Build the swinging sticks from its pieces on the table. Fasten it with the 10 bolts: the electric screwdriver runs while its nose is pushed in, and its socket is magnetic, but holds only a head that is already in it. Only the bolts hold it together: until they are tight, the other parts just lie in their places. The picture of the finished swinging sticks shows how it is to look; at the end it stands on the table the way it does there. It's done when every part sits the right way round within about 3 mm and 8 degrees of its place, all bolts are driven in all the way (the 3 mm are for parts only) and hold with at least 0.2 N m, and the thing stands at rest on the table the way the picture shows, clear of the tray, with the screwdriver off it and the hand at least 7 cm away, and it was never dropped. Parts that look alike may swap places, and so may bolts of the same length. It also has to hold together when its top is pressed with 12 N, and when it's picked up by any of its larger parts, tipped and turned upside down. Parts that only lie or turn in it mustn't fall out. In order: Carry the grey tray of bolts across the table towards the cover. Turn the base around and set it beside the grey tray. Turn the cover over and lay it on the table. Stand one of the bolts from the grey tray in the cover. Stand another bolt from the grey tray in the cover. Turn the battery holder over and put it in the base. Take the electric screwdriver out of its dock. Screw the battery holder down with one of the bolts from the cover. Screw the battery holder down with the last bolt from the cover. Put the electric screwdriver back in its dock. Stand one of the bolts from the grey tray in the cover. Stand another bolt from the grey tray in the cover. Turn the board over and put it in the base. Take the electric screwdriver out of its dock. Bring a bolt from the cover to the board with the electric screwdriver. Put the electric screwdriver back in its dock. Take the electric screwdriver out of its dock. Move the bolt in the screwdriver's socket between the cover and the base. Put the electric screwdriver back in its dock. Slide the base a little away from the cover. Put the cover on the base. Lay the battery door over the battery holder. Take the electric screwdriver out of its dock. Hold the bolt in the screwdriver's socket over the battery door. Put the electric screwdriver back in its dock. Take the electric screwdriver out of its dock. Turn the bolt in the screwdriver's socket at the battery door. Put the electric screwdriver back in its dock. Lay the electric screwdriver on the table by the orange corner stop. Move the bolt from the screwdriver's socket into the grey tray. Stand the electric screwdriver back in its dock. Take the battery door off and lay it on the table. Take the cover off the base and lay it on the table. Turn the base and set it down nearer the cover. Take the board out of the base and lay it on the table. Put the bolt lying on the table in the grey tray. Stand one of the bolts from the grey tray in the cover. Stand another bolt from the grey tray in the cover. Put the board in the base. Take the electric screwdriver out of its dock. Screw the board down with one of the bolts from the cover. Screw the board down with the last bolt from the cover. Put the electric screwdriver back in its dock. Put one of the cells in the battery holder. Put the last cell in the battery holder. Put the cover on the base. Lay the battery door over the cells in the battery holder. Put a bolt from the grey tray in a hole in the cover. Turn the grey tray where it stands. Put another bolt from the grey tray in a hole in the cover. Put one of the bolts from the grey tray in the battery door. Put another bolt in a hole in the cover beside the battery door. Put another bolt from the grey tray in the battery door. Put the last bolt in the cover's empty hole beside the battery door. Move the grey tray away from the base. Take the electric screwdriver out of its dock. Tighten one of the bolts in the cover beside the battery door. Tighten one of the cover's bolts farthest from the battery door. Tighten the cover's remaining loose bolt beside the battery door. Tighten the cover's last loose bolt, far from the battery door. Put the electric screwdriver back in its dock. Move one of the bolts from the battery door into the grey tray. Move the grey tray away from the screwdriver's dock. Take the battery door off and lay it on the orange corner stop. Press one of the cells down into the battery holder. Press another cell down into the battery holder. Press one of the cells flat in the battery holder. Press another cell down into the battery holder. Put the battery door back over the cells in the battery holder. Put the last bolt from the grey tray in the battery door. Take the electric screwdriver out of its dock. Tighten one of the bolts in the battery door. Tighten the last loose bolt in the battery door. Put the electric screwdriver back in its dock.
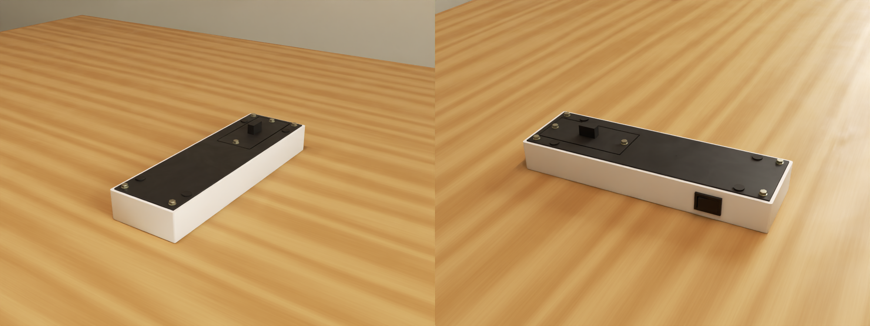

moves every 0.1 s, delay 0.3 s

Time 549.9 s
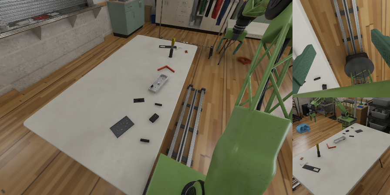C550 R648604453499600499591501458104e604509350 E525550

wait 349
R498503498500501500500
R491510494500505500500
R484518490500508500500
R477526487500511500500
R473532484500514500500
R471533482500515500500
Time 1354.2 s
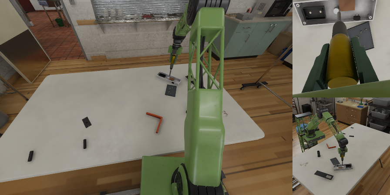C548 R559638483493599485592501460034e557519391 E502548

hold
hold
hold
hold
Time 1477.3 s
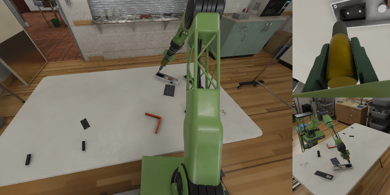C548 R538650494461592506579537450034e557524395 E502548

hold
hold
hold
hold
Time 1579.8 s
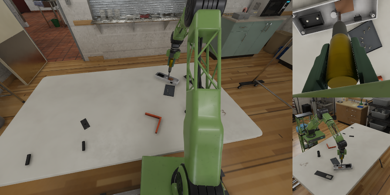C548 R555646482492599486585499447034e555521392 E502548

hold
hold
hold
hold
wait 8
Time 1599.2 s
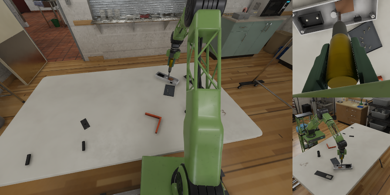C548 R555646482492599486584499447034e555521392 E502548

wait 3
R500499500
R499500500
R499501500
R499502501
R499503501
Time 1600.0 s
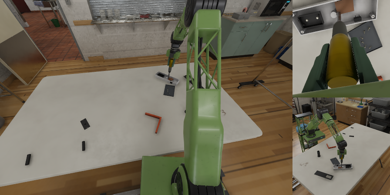C548 R555646482492599486584499447034e555521392 E502548

R500505501
R500505500
hold
R500504501
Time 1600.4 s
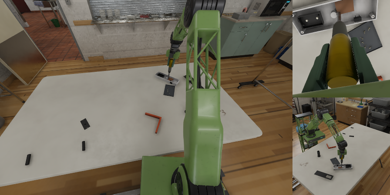C548 R555647482492599485585499447034e555522393 E502548

hold
R502504501
R501505501
hold
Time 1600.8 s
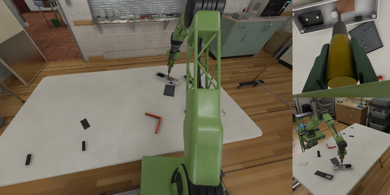C548 R555647482490599486585501447034e556522393 E502548

hold
hold
hold
hold
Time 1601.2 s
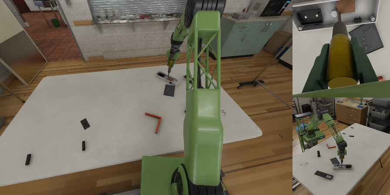C548 R555647483490599486585500447034e556522393 E502548

R501504500
R501502500
R501501500
R502501500
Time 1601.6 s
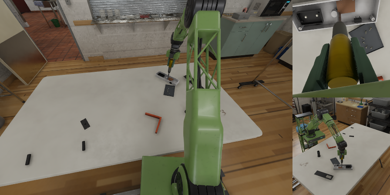C548 R555647483490598486585500447034e556522393 E502548

hold
hold
hold
hold
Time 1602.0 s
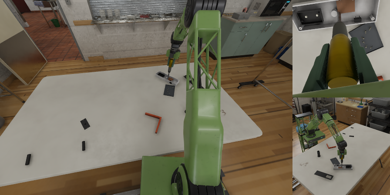C548 R555646483490599486585501447034e556522393 E502548

R501502500
hold
hold
hold
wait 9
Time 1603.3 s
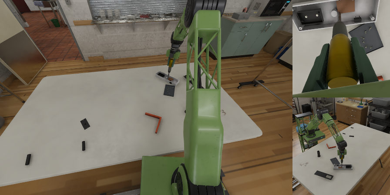C548 R555646483490599486585501447034e556522393 E502548

hold
hold
hold
hold
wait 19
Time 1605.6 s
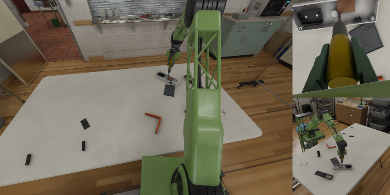C548 R555646483490599486585501447034e556522393 E502548

hold
hold
hold
hold
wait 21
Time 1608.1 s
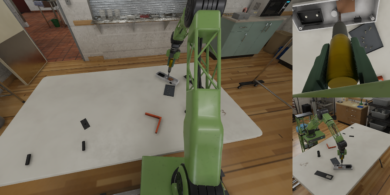C548 R555646483490599486585501447034e556522393 E502548

hold
hold
hold
hold
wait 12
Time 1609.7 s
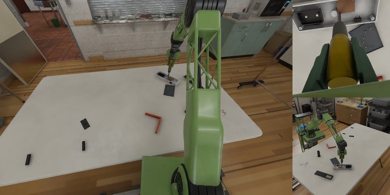C548 R555646483490599486585500447034e556522393 E502548

hold
hold
hold
hold
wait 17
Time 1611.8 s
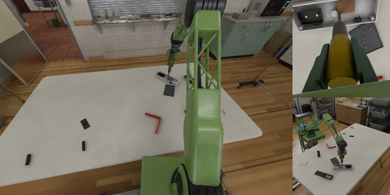C548 R555646483491599486585500447034e556522393 E502548

hold
hold
hold
hold
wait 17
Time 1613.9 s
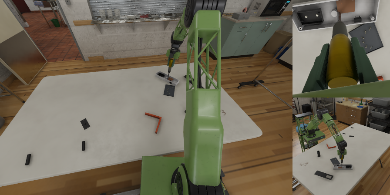C548 R555646483491599486585500447034e556522393 E502548

hold
hold
hold
hold
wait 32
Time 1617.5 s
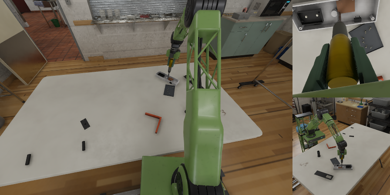C548 R555646483491599486585500447034e556522393 E502548

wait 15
R501503500
R501505500500500499500
R501506500500500500500
R500507500
R500507500
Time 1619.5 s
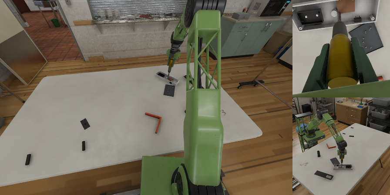C548 R555647483491599486585500447034e556522393 E502548

R500507500
hold
hold
hold
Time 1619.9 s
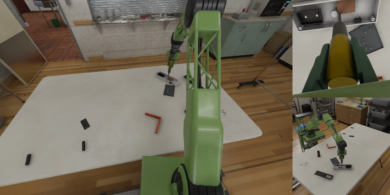C548 R555647483490599486585501447034e556522393 E502548

hold
hold
hold
hold
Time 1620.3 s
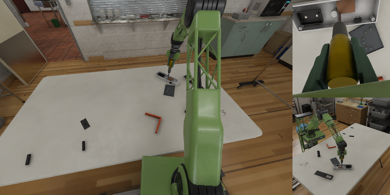C548 R555647483490599486585501447034e556522393 E502548

hold
hold
hold
hold
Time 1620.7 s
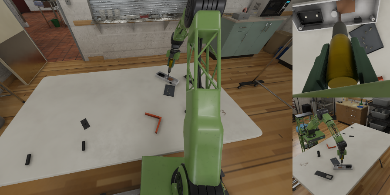C548 R555647483490599486585501447034e556522393 E502548

hold
hold
hold
hold
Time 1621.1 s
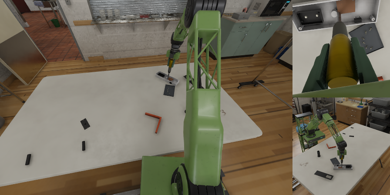C548 R555647483490599486585501447034e556522393 E502548

hold
hold
hold
hold
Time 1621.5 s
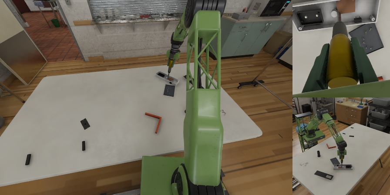C548 R555647483490599486585501447034e556522393 E502548

hold
hold
hold
hold
